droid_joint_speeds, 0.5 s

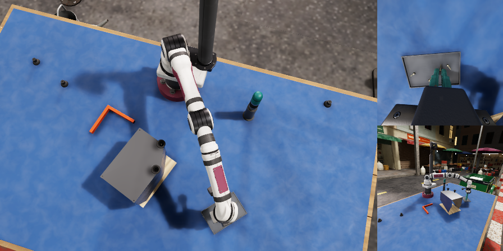R joints -33 74 39 -23 79 -27, 475 310 20, 1 0 -100, 61 -79 1, 6. Camera 560 228 1307, -29 -10 -95, -29 96 -1

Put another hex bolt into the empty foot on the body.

[0.09, -0.16, -0.02, -0.24, 0.46, -0.59, 0.92]
